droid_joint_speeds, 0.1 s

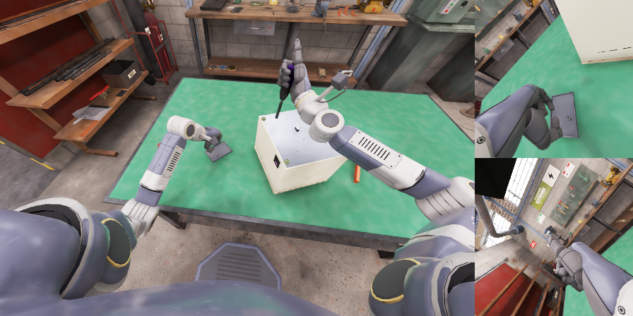R joints 45 73 -87 100 144 22 15, 604 -30 1160, 35 92 17, 92 -37 14, 0, tips 65 95 80, 22 35 63, 6 31 58, -11 28 52, -28 41 70. L joints 38 34 -49 92 32 -76 -5, 546 168 816, -2 -3 -100, -92 38 1, 6, tips 18 -32 106, 18 -62 108, 6 -43 74, -10 -40 66, -21 -39 60. Torso joints 528. Base. Camera 106 9 1379, 57 7 -82, 13 -99 0

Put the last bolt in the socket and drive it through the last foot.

[0.00, -0.06, 0.00, -0.01, -0.06, -0.02, 0.00, 1.00, 0.000, 0.000, 0.000, 0.000, 0.000, 0.000, 0.000, 0.000, 0.000, 0.000, 0.000, 0.000, 0.000, 0.000, 0.000, 0.20, 0.23, -0.21, -0.26, 0.69, 0.08, -0.71, 0.93, 0.000, 0.000, 0.000, 0.000, 0.000, 0.000, 0.000, 0.000, 0.000, 0.000, 0.000, 0.000, 0.000, 0.000, 0.000, 0.015, 0.000, 0.000, 0.00]
